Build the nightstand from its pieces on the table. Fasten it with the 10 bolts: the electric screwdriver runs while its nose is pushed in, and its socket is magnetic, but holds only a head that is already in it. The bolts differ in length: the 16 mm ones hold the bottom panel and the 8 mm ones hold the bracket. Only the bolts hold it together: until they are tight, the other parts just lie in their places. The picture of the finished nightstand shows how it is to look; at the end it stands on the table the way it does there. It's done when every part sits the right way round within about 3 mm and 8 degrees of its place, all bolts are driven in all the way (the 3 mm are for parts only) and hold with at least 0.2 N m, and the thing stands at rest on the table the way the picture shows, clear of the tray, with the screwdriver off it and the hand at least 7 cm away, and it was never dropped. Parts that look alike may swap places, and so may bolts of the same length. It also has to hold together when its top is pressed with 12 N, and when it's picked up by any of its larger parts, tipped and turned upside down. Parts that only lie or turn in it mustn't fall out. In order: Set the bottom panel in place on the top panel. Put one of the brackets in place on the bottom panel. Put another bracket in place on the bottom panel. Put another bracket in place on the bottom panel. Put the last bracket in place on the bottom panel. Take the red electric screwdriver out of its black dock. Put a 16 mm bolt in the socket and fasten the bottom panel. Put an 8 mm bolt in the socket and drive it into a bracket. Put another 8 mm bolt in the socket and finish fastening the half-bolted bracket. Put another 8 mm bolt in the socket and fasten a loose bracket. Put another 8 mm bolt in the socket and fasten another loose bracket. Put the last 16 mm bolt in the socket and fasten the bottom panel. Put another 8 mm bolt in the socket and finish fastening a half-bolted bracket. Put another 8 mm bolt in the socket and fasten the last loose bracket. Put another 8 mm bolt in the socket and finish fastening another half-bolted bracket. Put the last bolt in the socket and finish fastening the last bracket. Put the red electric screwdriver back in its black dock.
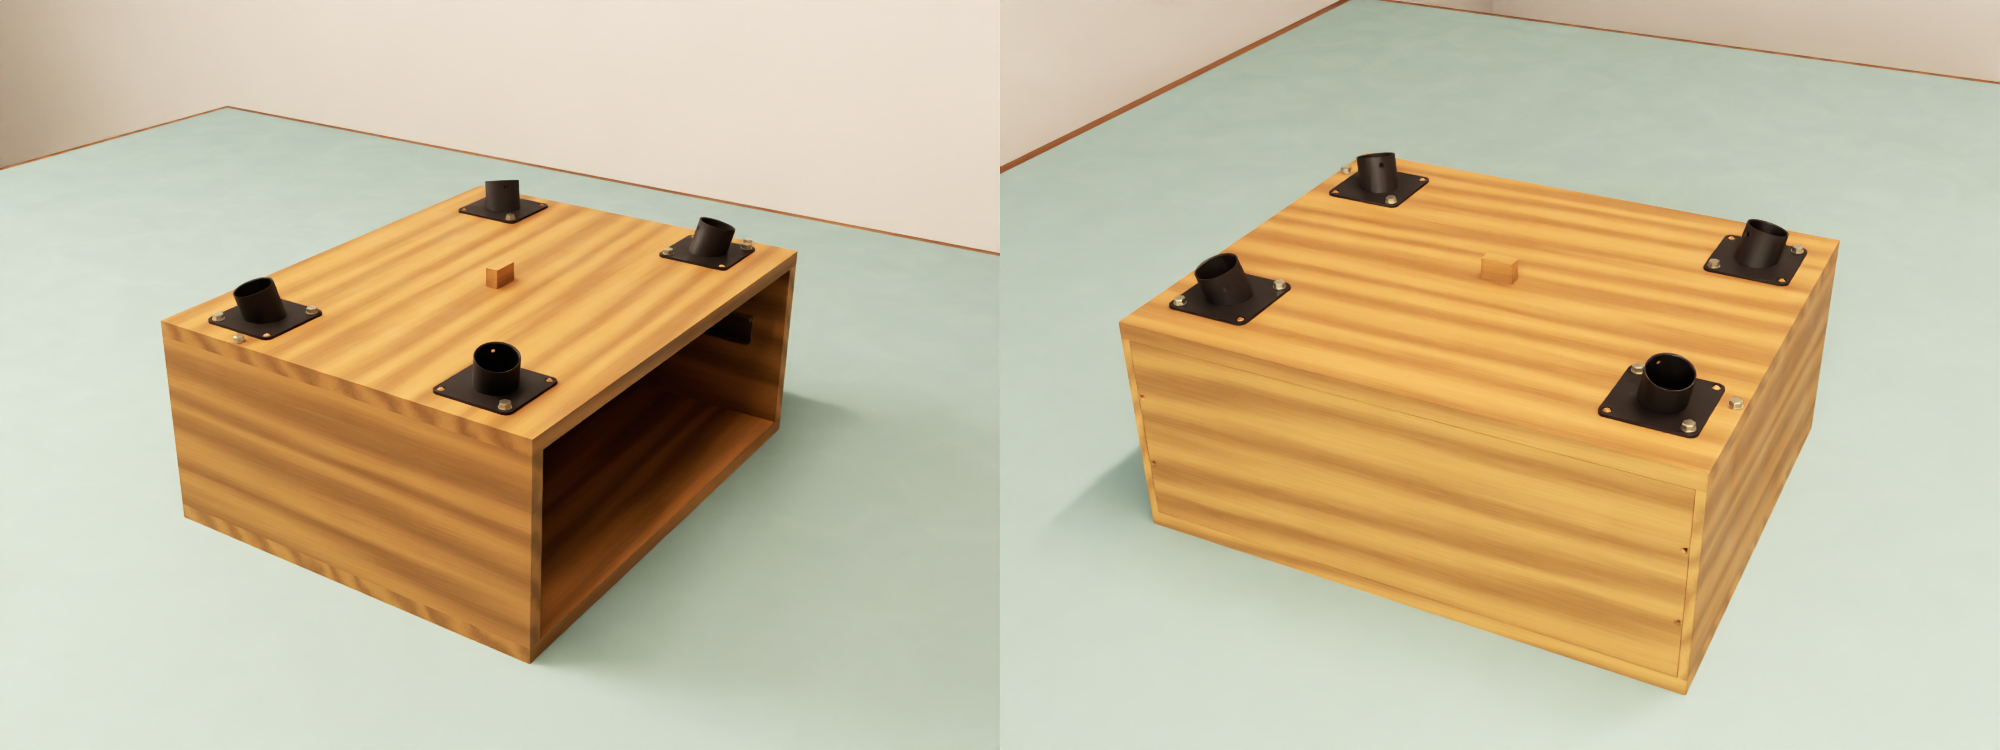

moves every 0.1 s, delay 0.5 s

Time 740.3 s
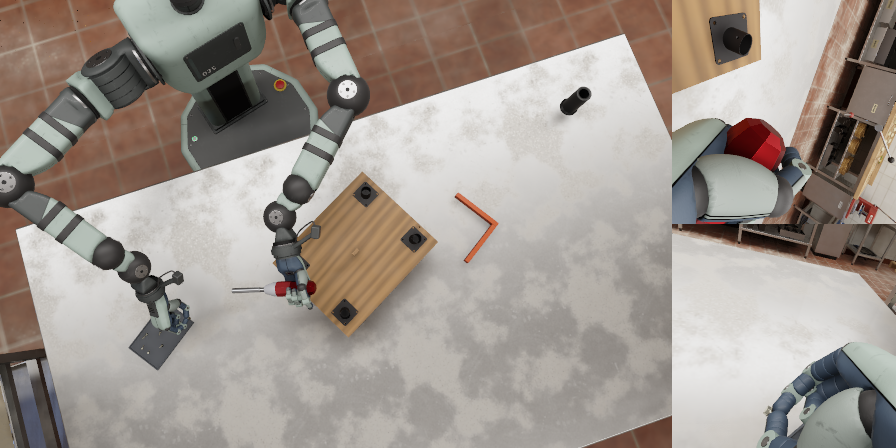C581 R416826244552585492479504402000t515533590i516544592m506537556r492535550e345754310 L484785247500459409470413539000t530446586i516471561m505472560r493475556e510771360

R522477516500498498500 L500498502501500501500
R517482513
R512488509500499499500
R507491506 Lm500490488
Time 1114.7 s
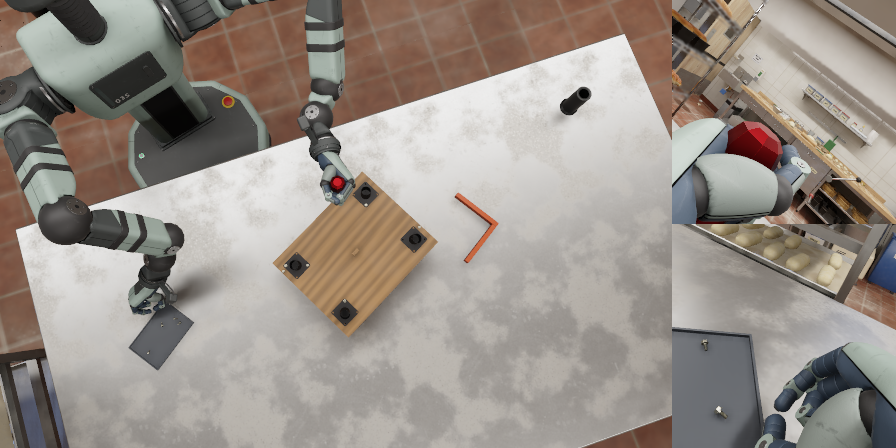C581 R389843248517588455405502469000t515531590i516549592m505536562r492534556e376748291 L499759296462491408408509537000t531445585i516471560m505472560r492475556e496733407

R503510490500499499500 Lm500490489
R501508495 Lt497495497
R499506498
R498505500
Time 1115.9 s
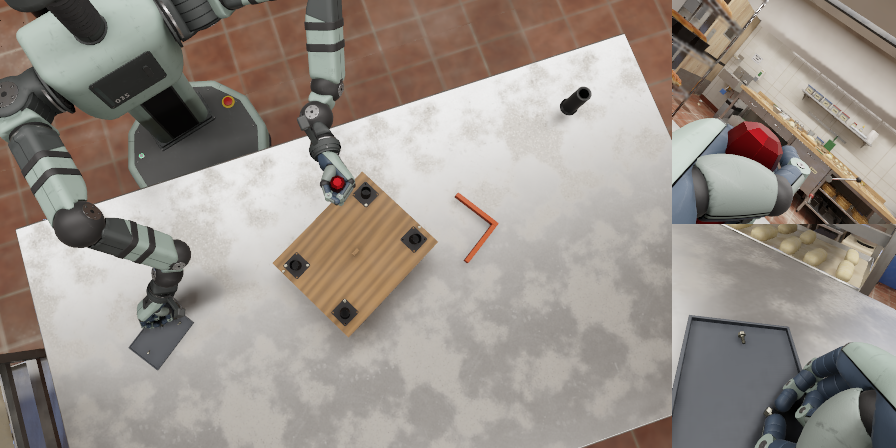C581 R391851239518588455406503467000t515531590i515548591m505536562r492534556e379757290 L499759296462491408408509537000t530445585i516471560m504472560r492475556e496733408

Lt498495497
hold
Lm501490489
Ri499500500
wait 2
Lr500490487
Rt500504500i500497500
Ri501496500
Rt500504500 Lt499495497
R499498501t500504500i501496500 Lm500490489
R499500501t500501499i500499499r500500499
Rt500502498i500498498m500500498r500500497
Rm500500497
Rt500503499i500496499
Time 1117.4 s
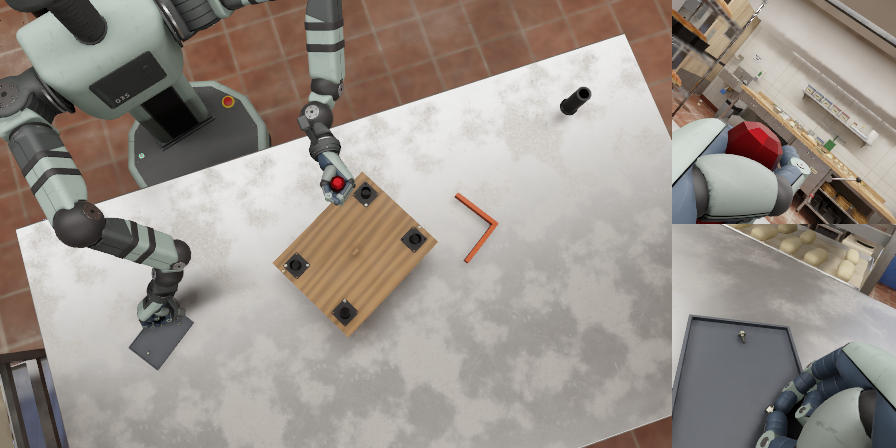C581 R391851239518588455406503467000t515534590i516545591m505536562r492534556e379757290 L499759296462491408408509537000t530445585i516471560m505472560r493475556e496733408

Rm500500497r500500498 Lm499490489
Rm500500497r500500498
Rr500500498 Lr499490487
Rm500500498r500501498
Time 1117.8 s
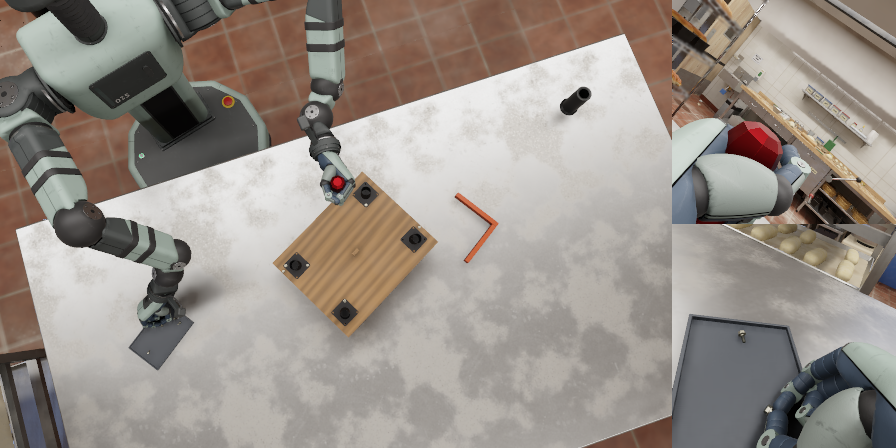C581 R392851239518588455406503467000t515534590i516545591m505536561r492534554e379757290 L499759296462491408408509537000t531445585i516471560m505472560r493475556e496733408

Rm500501498
hold
Ri501497498
hold
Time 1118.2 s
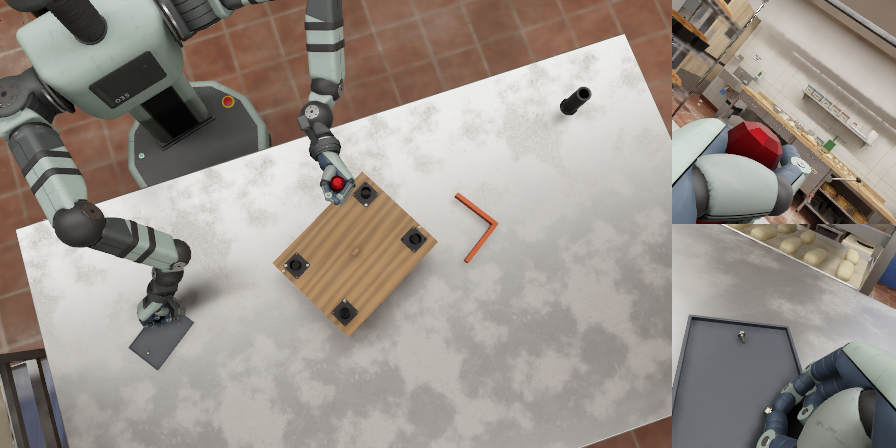C581 R391851239518587455406503467000t515534591i516545592m505536558r492534551e379757290 L499759296462491408408509537000t531445585i516471560m504472560r493475556e496733407

Lt498495497m500490490
hold
hold
hold
Lm501490489
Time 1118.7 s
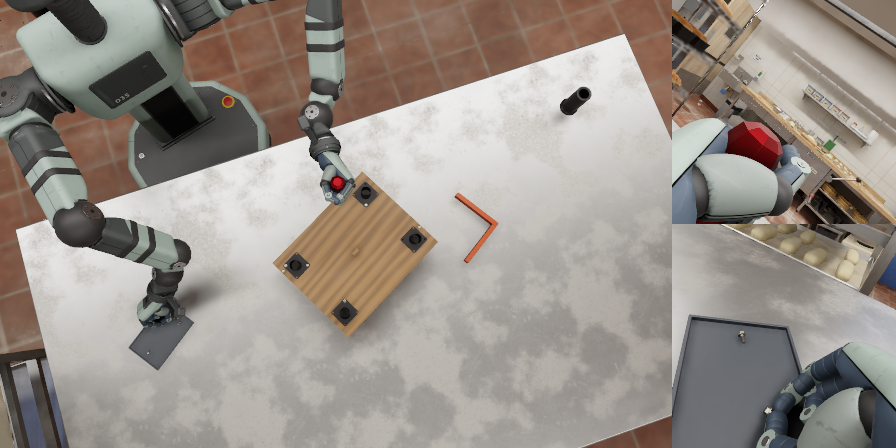C581 R391851239518588455406503467000t515534591i516544592m505537555r492535550e379757290 L499759296462491408408509537000t531445585i516471560m504472560r493475556e496733407

hold
hold
hold
hold
hold
Lr499490488
Lt497495497
Lm500490490
hold
hold
Lm499490489
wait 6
L497498499t498495497m500490489
L494498495501500501500
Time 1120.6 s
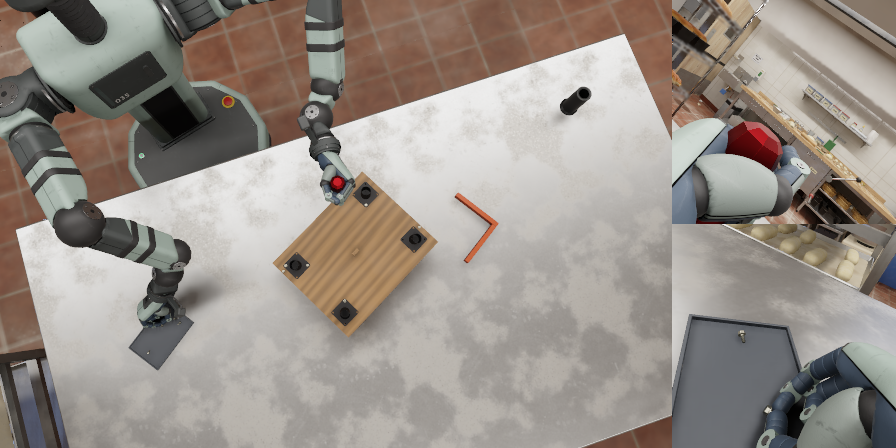C581 R392851240518588455406503467000t515534591i516545592m505537555r492535550e379757290 L499759296462491408408509537000t530445585i516471560m504472560r492475556e496733407

R499499500 L489499489501499505500
R498498500 L484499482501498509500m501490489
R498495500 L479500474502498513500
R499491500t501503498 L474499466503497518500
R500488501500499500500 L469498462504496522500
R500486503500496499500 L467498461504495525500
R502484505499493498500 L467498461504495527500
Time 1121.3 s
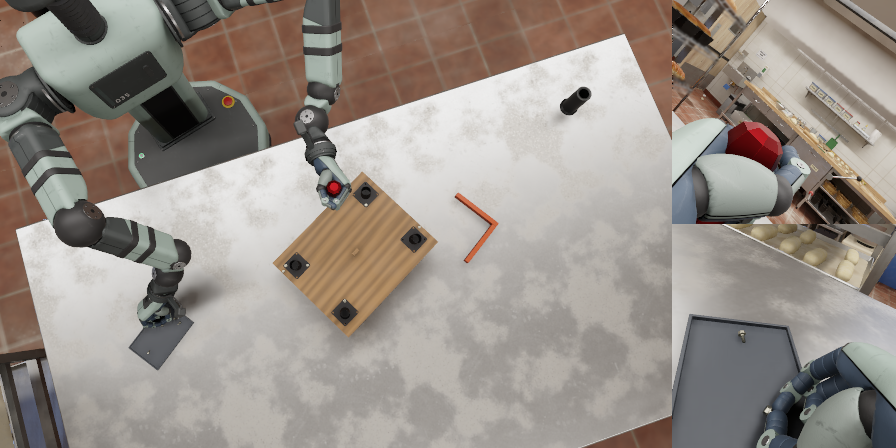C581 R392851240518588455406503467000t515534591i516545592m505537555r492535550e379757290 L497759293463489408407504537000t530445585i516471560m504472560r492475556e496732405

R505482508499491498500 L468499461504494527500
R508481510499488497500 L469499461505494527500t499495497
R510482512499485497500 L469500461505495527500r499490487
R510483513498483496500 L471504465504495526500m499490490
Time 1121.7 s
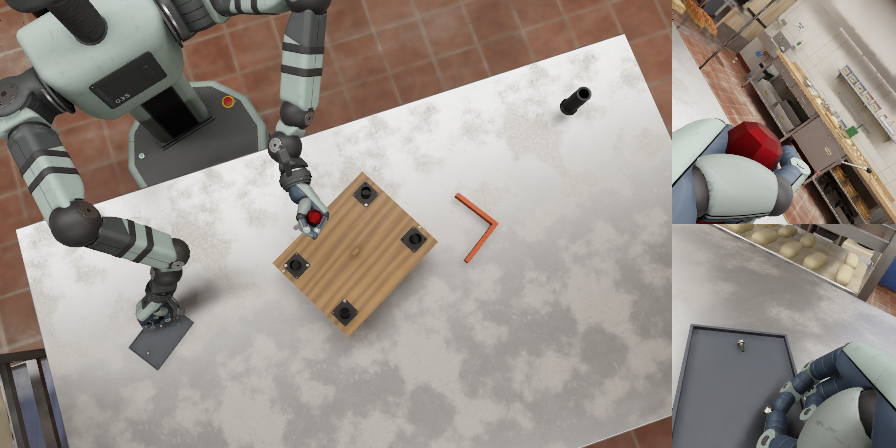C581 R392848240519588456406503466000t515534591i516545592m505537555r492535550e378755290 L486759278471484406409476533000t530445585i516471560m505472560r492475556e490727392

R511483514498482496500 L475513470503495524500i502491486
R511483514499483496500 L481522477503496521500
R511484514499483496500 L486532484503497518500
R510485513498485496500 L491540490503497516500
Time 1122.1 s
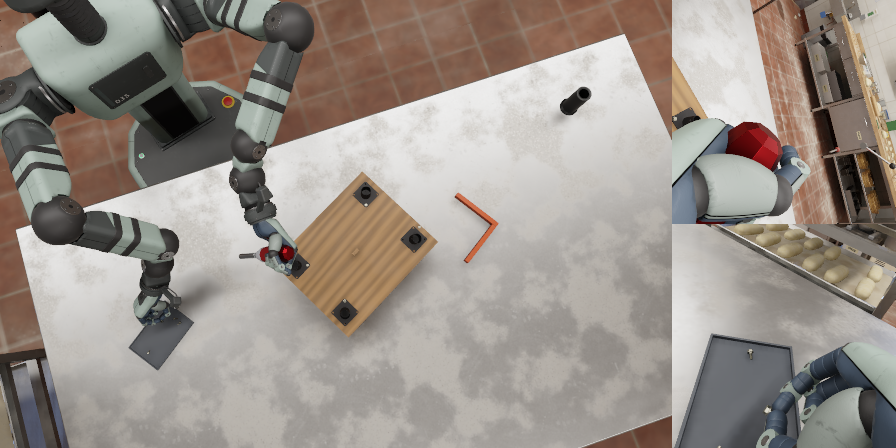C581 R395840243529586458413506452000t515534591i516545592m505537555r492535550e375746291 L473759260485480403423440524000t530445585i516471560m505472560r492475556e482728375

R509487511498487497500 L493546494502498515500m500490489
R507490508499490498500 L495548496502498514500
R504493506500493499500 L496549497502498513500
R502495504500496499500 L496549498502498513500
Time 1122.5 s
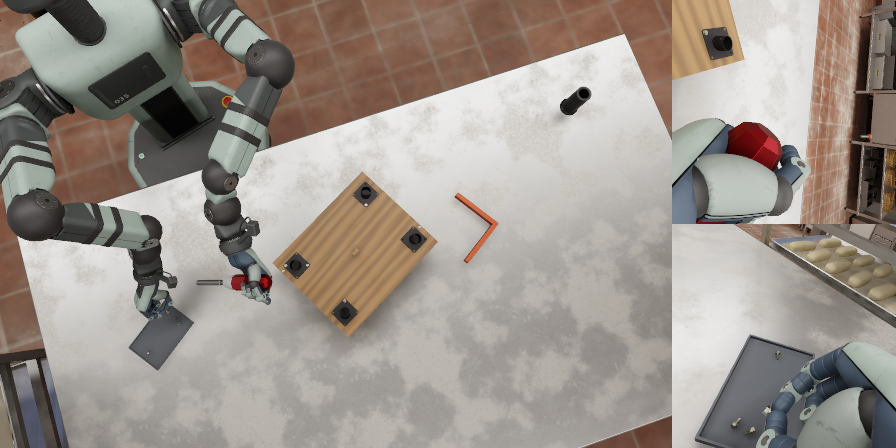C581 R400833248544583466428509431000t515534591i516545592m505537555r492535550e369736292 L463766248497482402446417517000t531445585i516471560m504472560r492475556e473734360

L496549498502498513500
L495548498502498512500
L495546498502498512500
L493540498502498511500
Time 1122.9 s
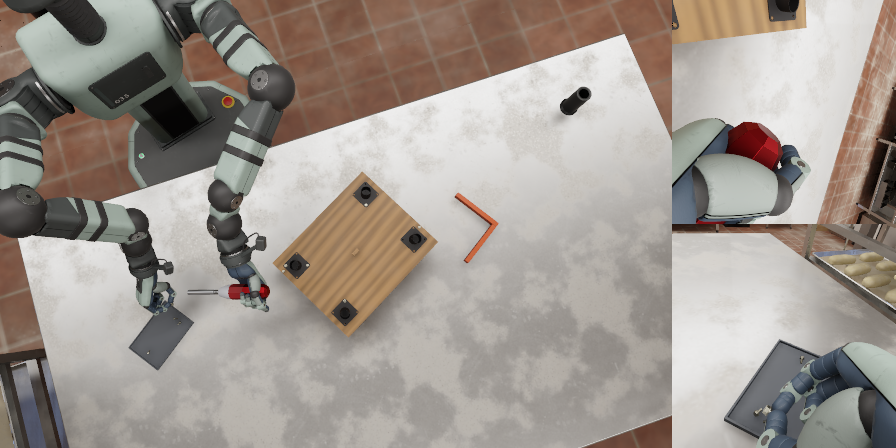C581 R404829252552581472442510419000t515534591i516545592m505537555r492535550e364731292 L461787244505485401465407512000t531445585i516471560m504472560r492475556e472746354

L491531499501499509500
L488521499501500506500t498495498
L488512500501500504500
L489505501
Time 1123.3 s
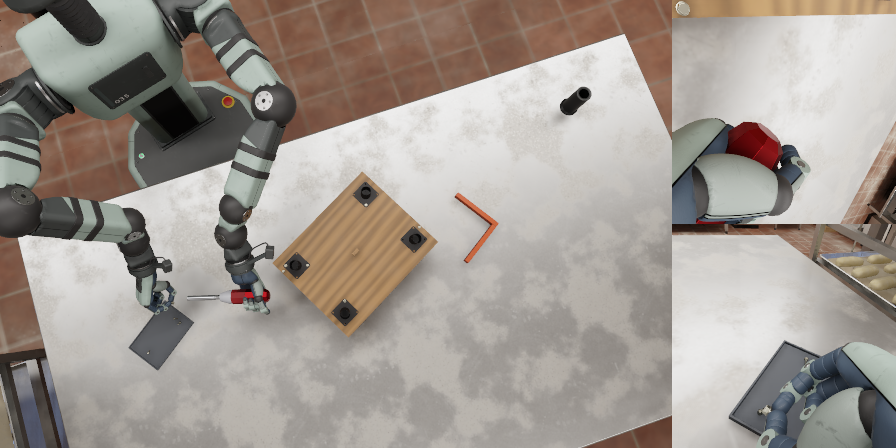C581 R404828253553580474444510418000t515534591i516545592m505537555r492535550e363730292 L459806243510488401480402509000t531445585i516471560m504472560r492475556e472759350

L492501501500500502500r500490487
L495499501
Lt497495497i501491485
hold
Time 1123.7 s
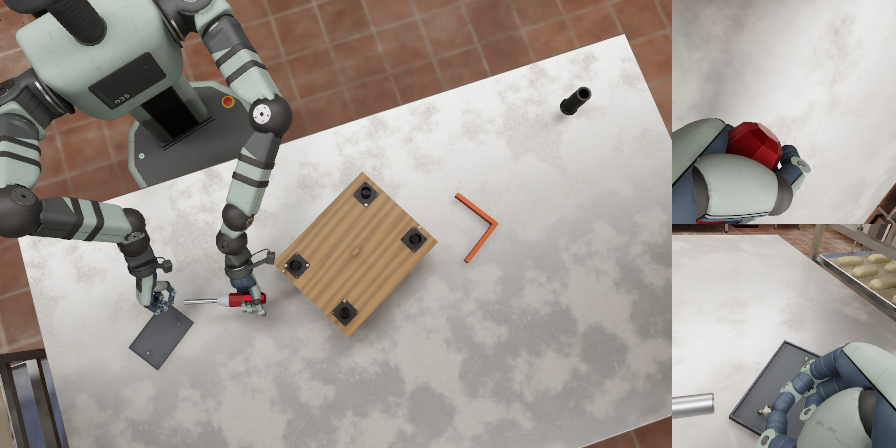C581 R404828253553580474444510418000t515534591i516545592m505537555r492535550e363730292 L455821241513492401493401507000t531445585i517471560m504472560r492475556e469769348

hold
hold
Lm501490489
hold
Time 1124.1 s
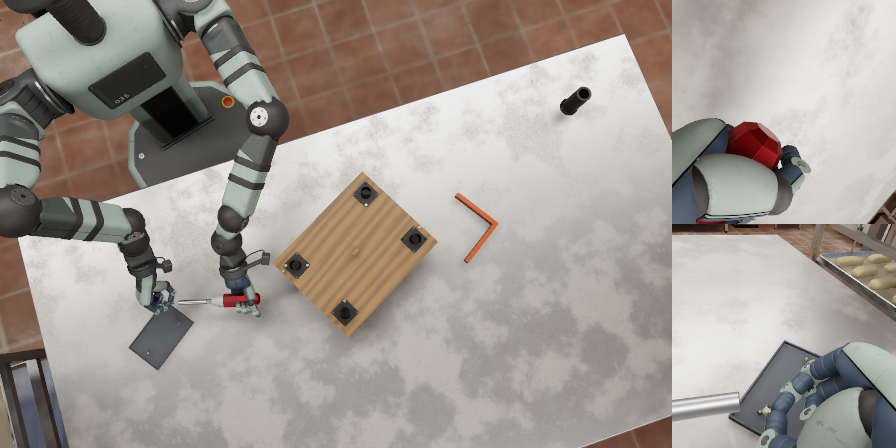C581 R404828253553580474444510418000t515534591i516545592m505537555r492535550e363730292 L452822241513492401495400508000t531445586i516471561m504472560r493475556e468770347

Lr499490487
Lm500490489
hold
hold
Lt498496497
Li502492485
hold
hold
hold
hold
hold
Lm499490489
hold
hold
hold
Lm500490489
hold
hold
hold
hold
hold
Lt499497498
hold
hold
hold
hold
Lm501490489
hold
hold
Lm500490489
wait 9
Lm499490489
Rt501503499
hold
R500499501499498500500
R500499501499496499500i500497498
R499498500500494498500 Lm500490489
R499498500499492497500t500503498
R499498500499489497500
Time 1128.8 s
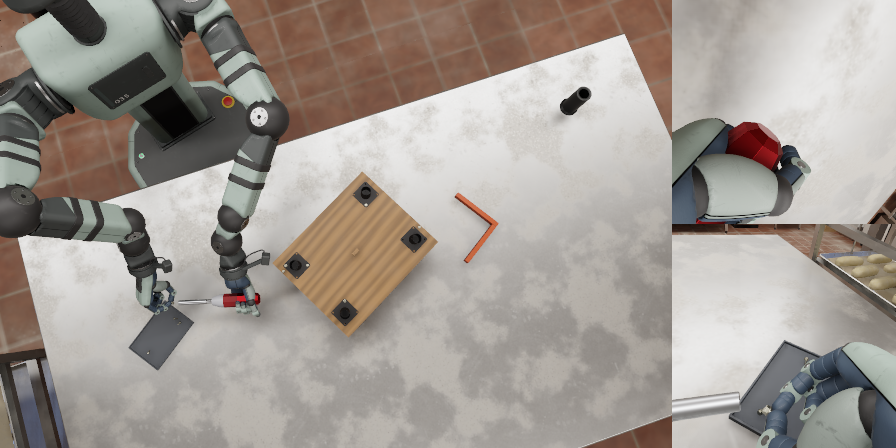C581 R404828253553580474444510418000t515534591i516545592m505537555r492535550e363730292 L452822241513492401495400507000t531445585i516471560m504472560r493475556e468770347

R499498500499487496500
R499497499499486496500
R499497500498487496500 Lt498496498
R500497500498487496500
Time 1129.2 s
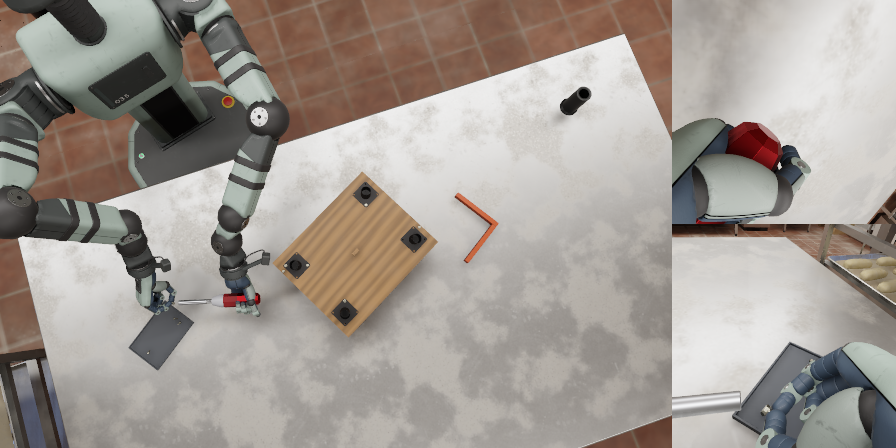C581 R405828253556579476448511415000t515534591i516544592m505537555r492535550e360730292 L452822241513492401495400507000t531445585i516471560m504472560r493475556e468770347

R501498500499486496500
R501497499499486495500
R500497499498486495500
R500497499498486496500 Lm501490489
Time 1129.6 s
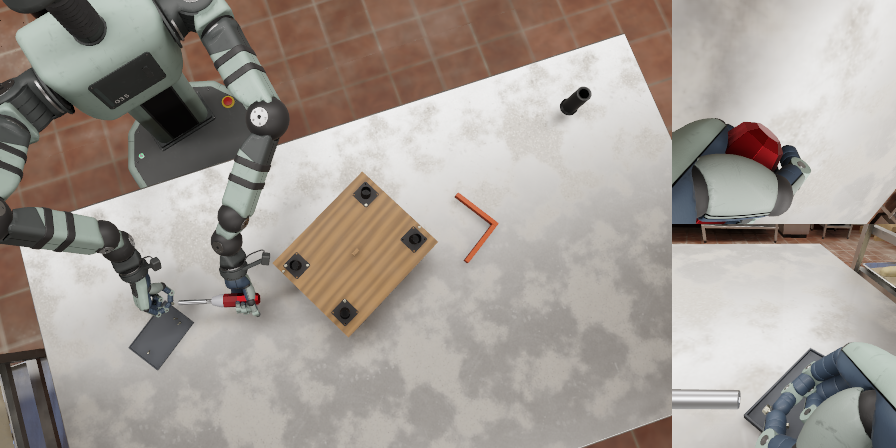C581 R404827252563576486465512407000t515534591i516544591m505537555r492535550e348730289 L452822241513492401495400507000t531445585i516471560m504472560r493475556e468770347

R501497500498486496500
R502497500498486496500
R501498500498486496500 Lm500490489
R500498499498487496500
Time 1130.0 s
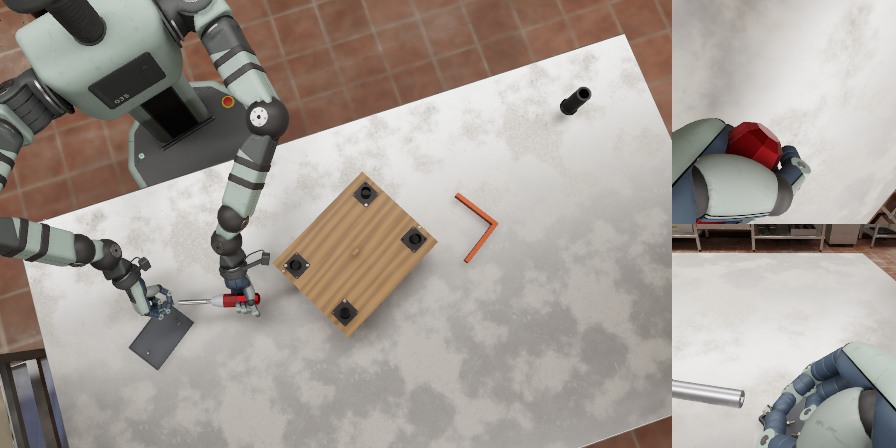C581 R405826252570572497484511402000t515534591i516544591m505537555r492535550e336733287 L452822241513492401495400507000t531445585i516471560m504472560r493475556e468770347

R500498499499488496500
R501497500499490496500
R501498501499492497500
R501498501500495499500
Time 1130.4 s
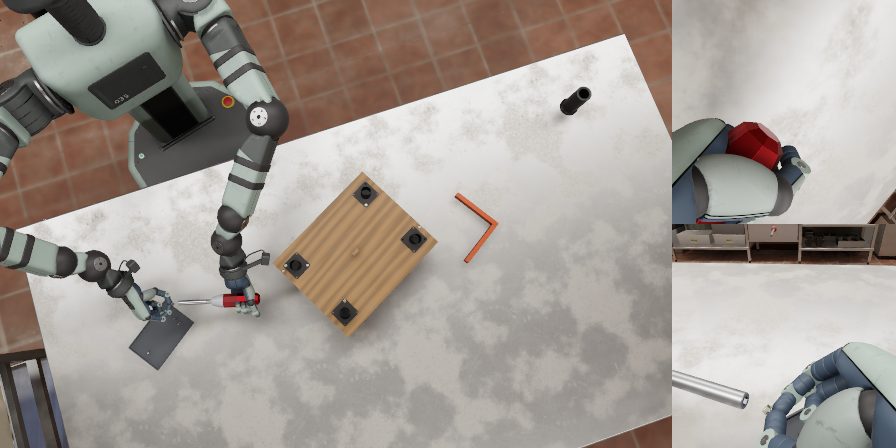C581 R405825251573568510505509401000t515534591i516544591m505537555r492535550e328737286 L452822241513492401495400507000t531445585i516471560m505472560r493475556e468770347

R500498501500497499500
hold
hold
hold
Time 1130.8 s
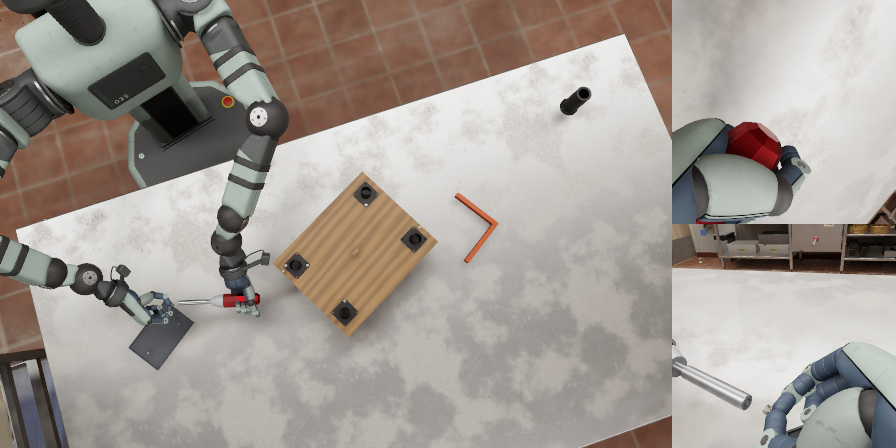C581 R405825251574564522523506403000t515534591i516544591m505537555r492535550e324740286 L452822241513492401495400507000t531445585i516471560m505472560r493475556e468770347

Lm499490489
hold
hold
hold
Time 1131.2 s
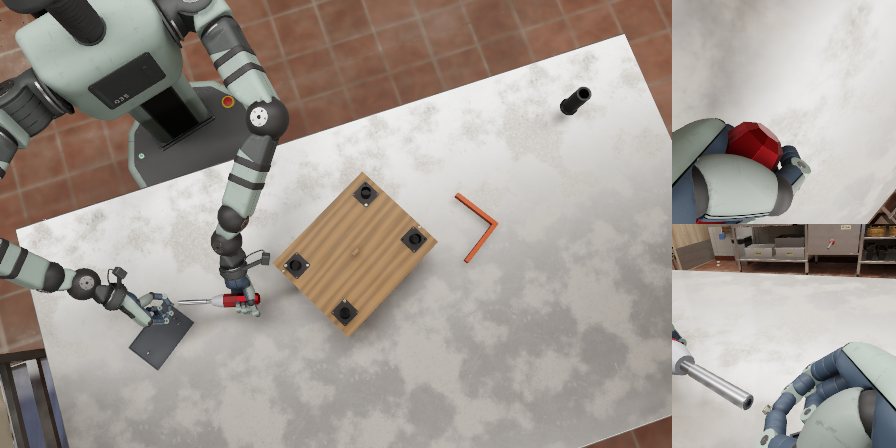C581 R405824251574562526529505404000t515534591i516544591m505537555r492535550e323742285 L452822241513492401495400507000t531445585i516471560m505472560r493475556e468770347

hold
Lm500490489
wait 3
Rt499504498
hold
hold
Rt500503498
hold
hold
Lm501490489
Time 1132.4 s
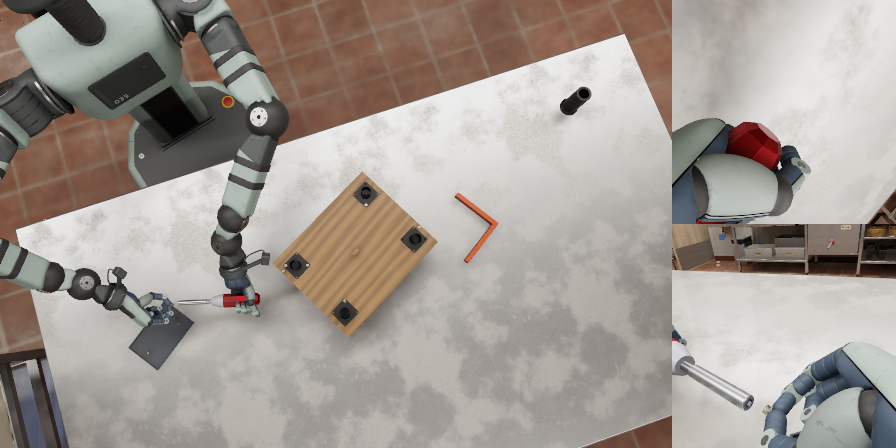C581 R405824251574562526528505404000t515534591i516544591m505537555r492535550e323742285 L452822241513492401495400507000t531445585i516471560m504472560r493475556e468770347

hold
hold
Lt497495498i502491486m500490489
hold
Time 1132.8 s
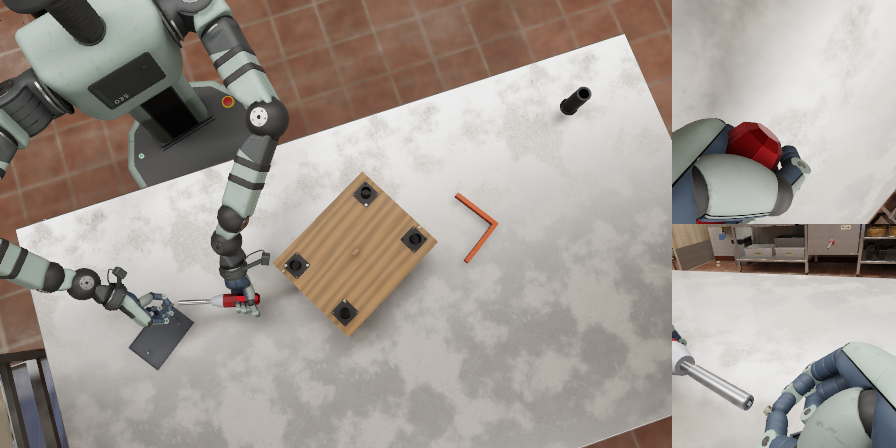C581 R405824251574562526528505404000t514534591i516544591m505537555r492535550e323742285 L452822241513492401495400507000t531445585i516471560m504472560r493475556e468770347

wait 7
Lt498495497
Lm499490489
hold
hold
hold
hold
hold
Lt498495496m500490489
Li501491485
Rt501504498
hold
Lt498496498
hold
hold
hold
Lt498497498i502491485
hold
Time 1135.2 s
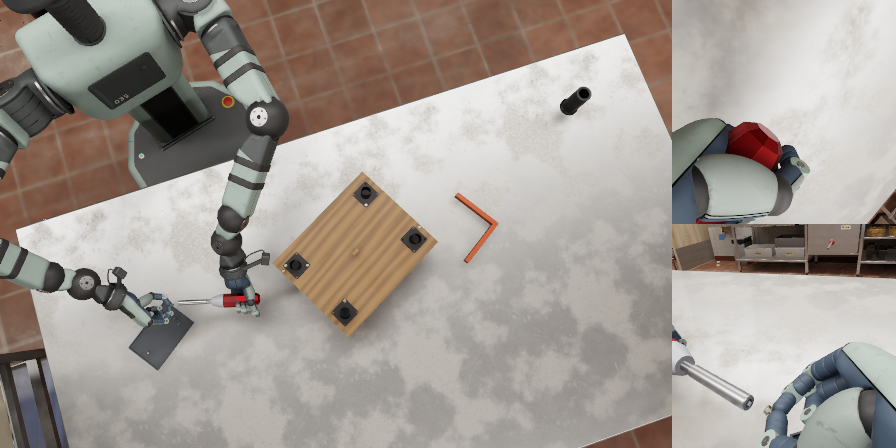C581 R405824251574562526528505404000t515534591i516544591m505537555r492535550e323742285 L452822241513492401495400507000t530445585i516471560m504472560r493475556e468770347

Lm501490489
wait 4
Lm500490489
hold
Lt499497498
hold
hold
hold
Lm499490489
hold
Ri500498499
hold
hold
hold
Lt498496499
Lm500490489
hold
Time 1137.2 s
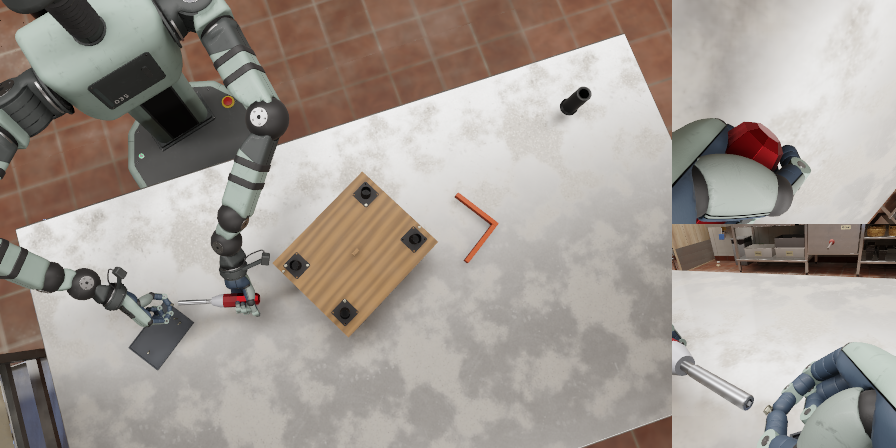C581 R405824251574562526528505404000t515534591i516545591m505537555r492535550e323742285 L452822241513492401495400507000t531445585i516471560m504472560r493475556e468770347

hold
Lt498496497
hold
hold
hold
hold
Lm501490489
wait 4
Lm500490489
hold
hold
R502499502499498501500
R504498502499496502500
R505498503499495502500 Lm499490489
R506497503499494502500
R506498503499495501500
R504499502
R503501501
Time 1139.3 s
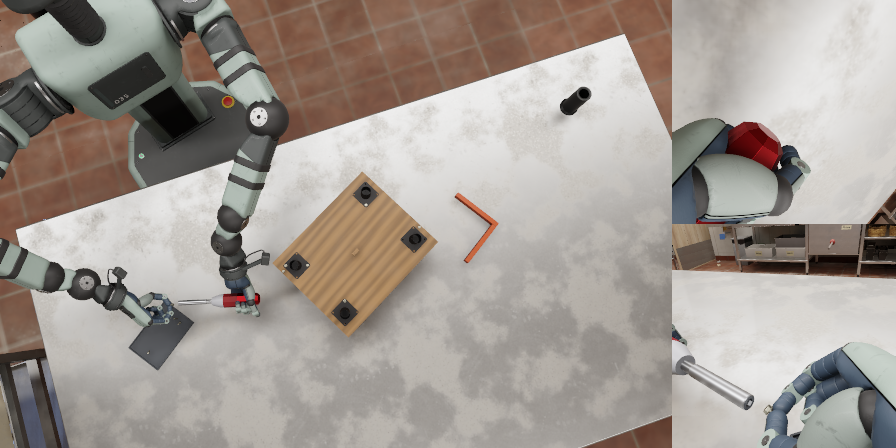C581 R406825251573563526530505405000t515534591i516545592m505537555r492535550e324742285 L452822241513492401495400507000t530445585i516471560m505472560r493475556e468770347

R502501501
R501501501499500501500
R502500501t500503498
R502500501500501502500
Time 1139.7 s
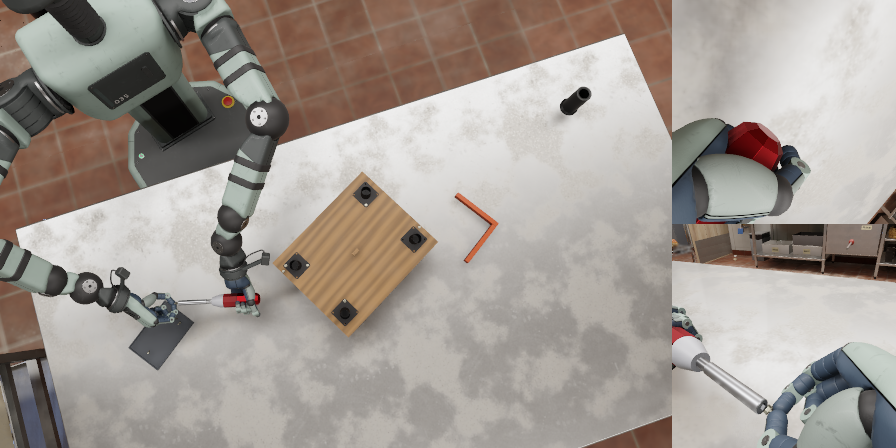C581 R408824252570565531536505407000t515534591i516545592m505537555r492535550e326741285 L452822241513492401495400507000t530445585i516471560m504472560r493475556e468770347

R502500501500503505500 Lm500490489
R501498502499504509500
R501498503499505511500
R501497503499506513500
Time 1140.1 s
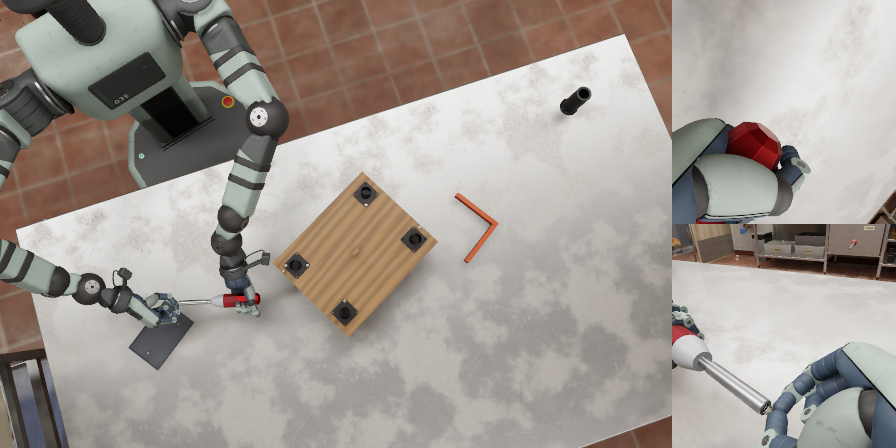C581 R409825252569565531537505407000t515534591i516545592m505537555r492535550e327741285 L452822241513492401495400507000t530445585i516471560m504472560r493475556e468770347

R501497502499506513500
R501498502499506513500
R501498502499507514500
R501497502500507514500
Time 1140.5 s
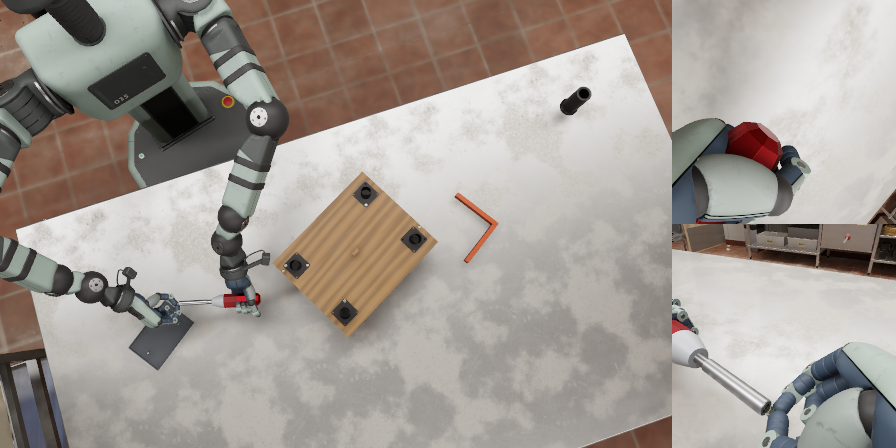C581 R409825251565570528534507406000t514534590i516545592m505537555r492535550e330738285 L452822241513492401494400507000t530445585i516471560m504472560r493475556e468770347

R502497503501506514500 Lm501490489
R502497502505505513500
R501498501510504510500
R501498501511503508500
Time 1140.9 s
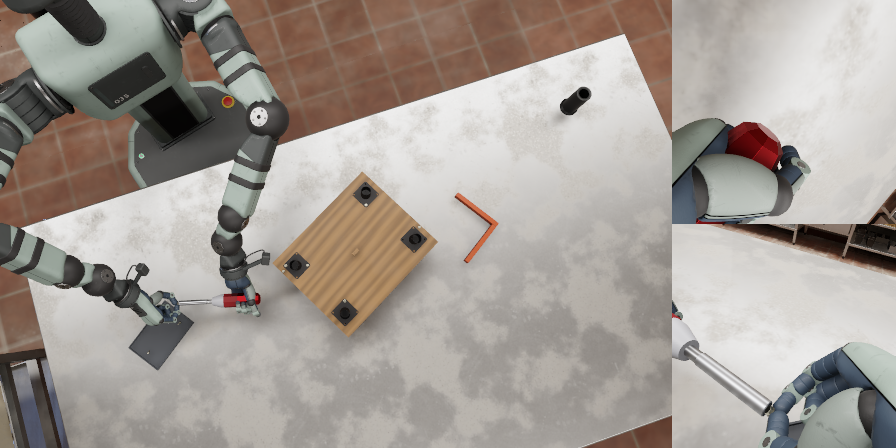C581 R409825252553581522524511403000t514534590i516545592m505537555r492535550e339729289 L452822241513492401494400508000t530445585i516471560m504472560r493475556e468770347

R500499501510502507500
R501499502502502505500
R501499503491502503500 Lm500490489
R501498503484502502500
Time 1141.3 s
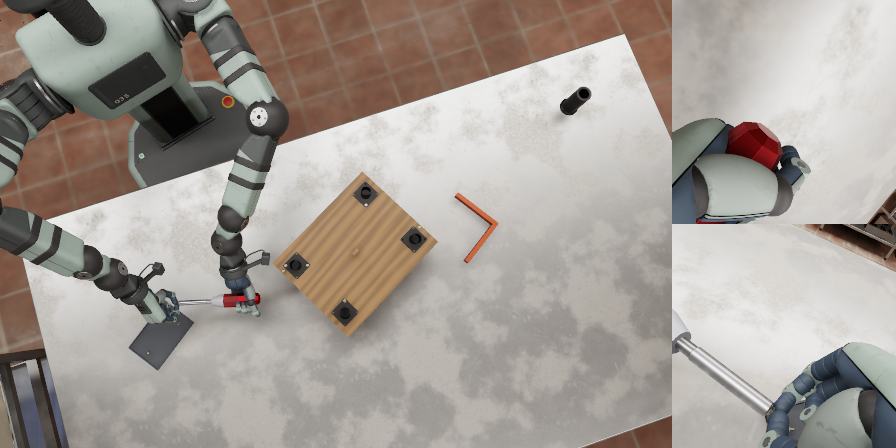C581 R409825252538590521512518402000t514534590i516545592m505537555r492535550e350723293 L452822241513492401494400508000t530445585i516471560m505472560r493475556e468770347

R501498504481501502500
R501498503481501502500t502503499i501497498 Lm499490489
R501499503483502502500
R501499502491502503500
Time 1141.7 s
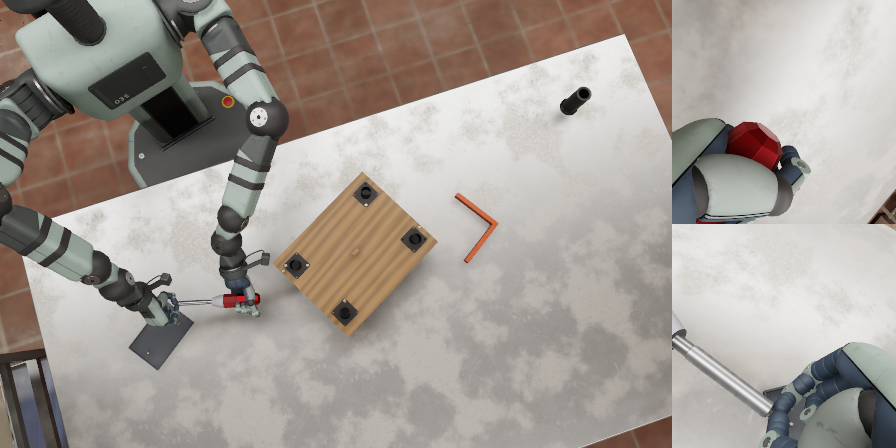C581 R409824252531590530506530405000t514534590i516545592m505537555r492535550e354723295 L452822241513492401495400507000t530445585i516471560m505472560r493475556e468770347

R501499502501502504500
R501498501507502504500 Li502491486
R500498501509502504500
R498499501507502503500
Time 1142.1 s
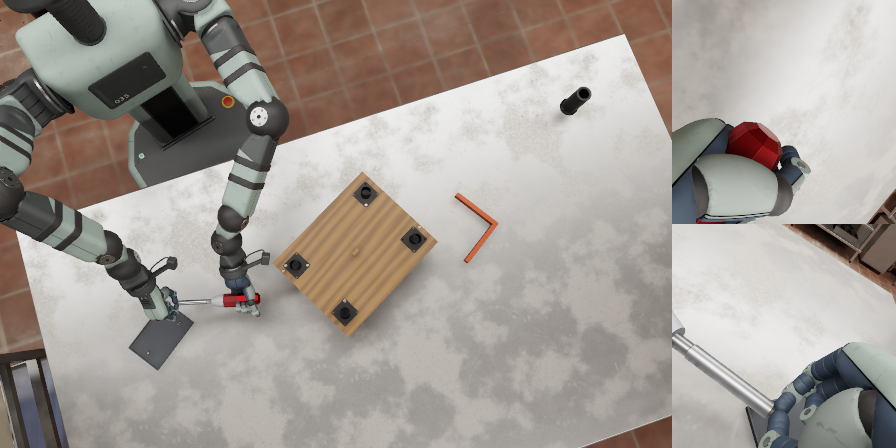C581 R409824252528596506504505400000t514534590i516545592m505537555r492535550e361720299 L452822241513492401495400508000t530445585i516471560m505472560r493475556e468770347

R495499501
R493500501
R493500500 L501498502501499501500
R495500500 Lt498496498
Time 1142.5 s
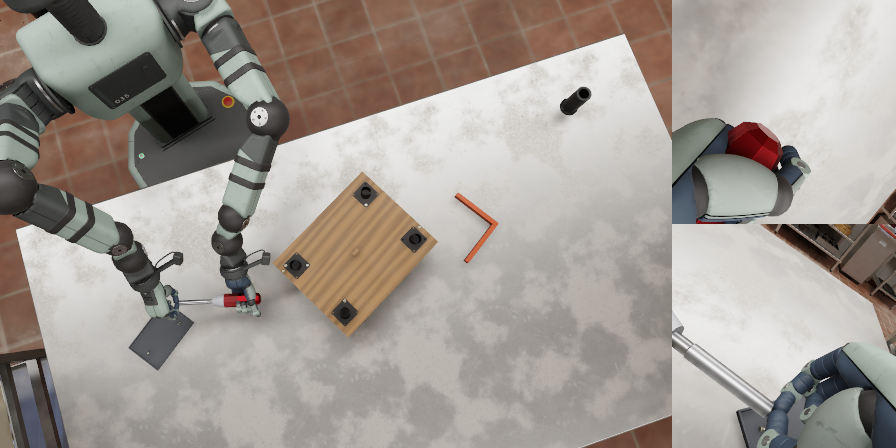C581 R409824252523597502501502400000t515534590i516545591m505537555r492535550e365720301 L452822241513492401494400508000t530445585i516471560m504472560r493475556e468770347

Rt500502499 Lm500490489
hold
hold
hold
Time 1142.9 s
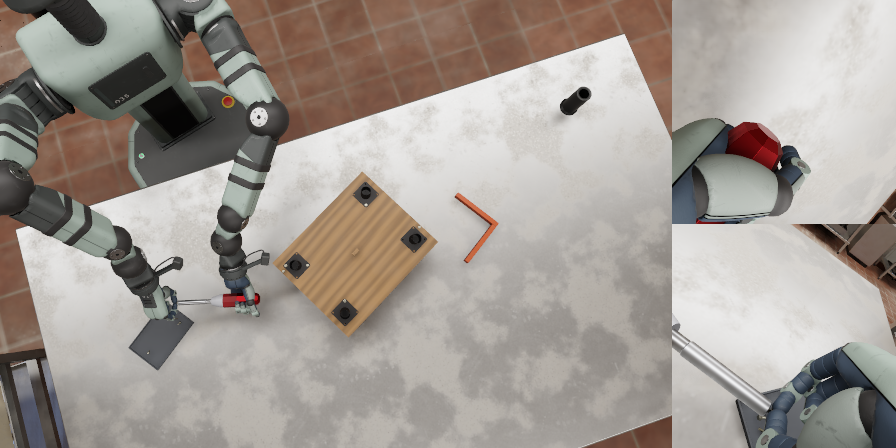C581 R407824252521598508499508400000t515534590i516545591m505537555r492535550e364719300 L452822241513492401495400508000t530445585i516471560m504472560r493475556e467770347

hold
hold
Lm501490489
hold
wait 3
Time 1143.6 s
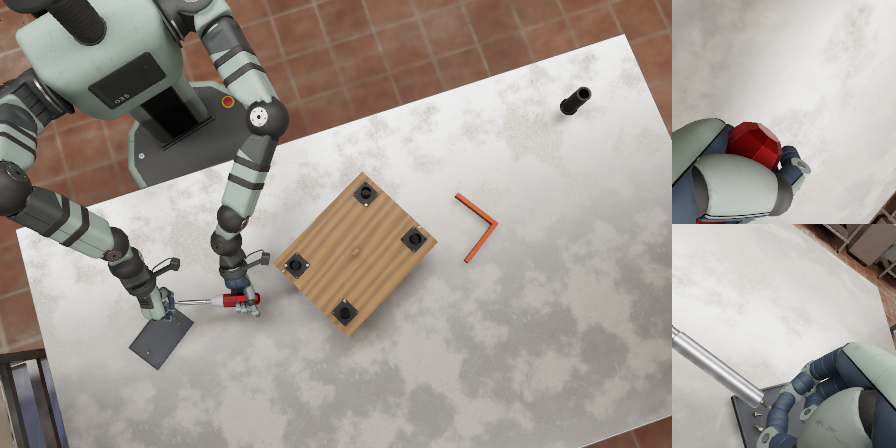C581 R406824252521598508499508400000t515535590i516543591m505537555r492535550e363719300 L452822241514492401495400507000t530445585i516471560m504472560r493475556e467770347

hold
hold
Lm499490489
hold
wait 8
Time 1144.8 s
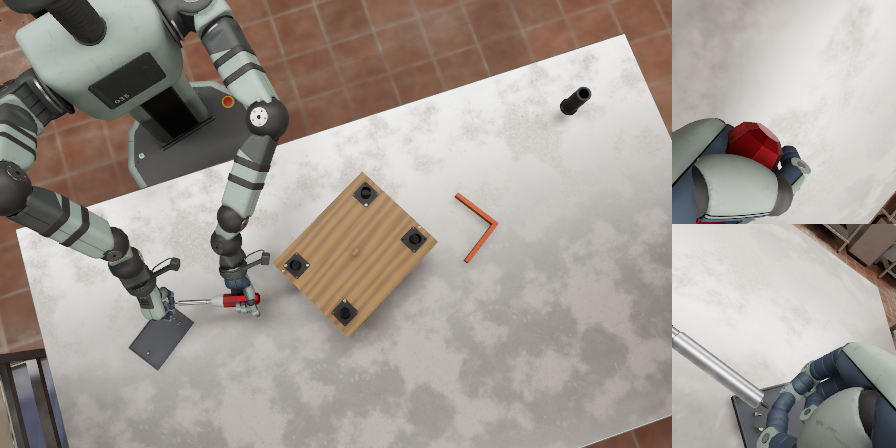C581 R406824252521598508499508400000t515535590i516543591m505537555r492535550e363719300 L452822241514492401495400507000t530445585i516471560m504472560r493475556e467770347

hold
hold
hold
Lm500490490
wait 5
Lm501490489
hold
hold
Li501491486m500490489
Lt498495497
hold
hold
hold
hold
Lt498496498
R499497502t500501499i500499500m500500501
R497495502t499499500i499502501m500499504r500499503 L502498502500500500500m499490489
